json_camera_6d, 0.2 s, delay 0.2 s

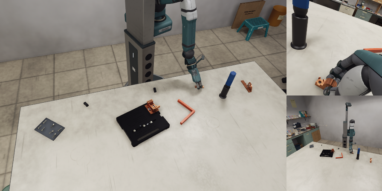R 385 -69 1407, 37 59 72, 1 77 -63, 10, tips 16 35 124, 24 60 125, 6 60 125. Base. Camera 1047, 0 -65 -76
{"arm": {"position": [0.385, -0.069, 1.407], "rotation": [0.928, -0.243, -0.282, 0.010, 0.773, -0.634], "gripper": 0.010, "thumb": [0.016, 0.035, 0.124], "index": [0.024, 0.060, 0.125], "middle": [0.006, 0.060, 0.125]}, "base": [0.000, 0.000, 0.000]}

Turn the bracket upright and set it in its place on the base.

{"arm": {"position": [0.385, -0.085, 1.389], "rotation": [0.929, -0.241, -0.281, 0.008, 0.773, -0.635], "gripper": 0.000, "thumb": [0.016, 0.045, 0.121], "index": [0.023, 0.055, 0.124], "middle": [0.006, 0.054, 0.123]}, "base": [0.000, 0.000, 0.000]}
